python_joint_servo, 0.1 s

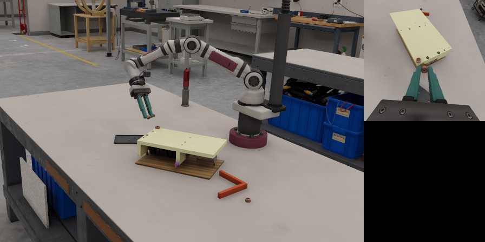R joints 41 57 61 -1 109 5, 419 -179 143, 6 68 -73, 100 -2 7, 18. Camera 1306 1280 699, -56 -77 -32, -81 58 4
arm.servo_j([0.709, 1.003, 1.059, -0.020, 1.907, 0.083])
arm.gripper.move(0.018)

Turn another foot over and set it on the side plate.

arm.servo_j([0.686, 1.077, 1.021, 0.073, 2.015, 0.066])
arm.gripper.move(0.000)
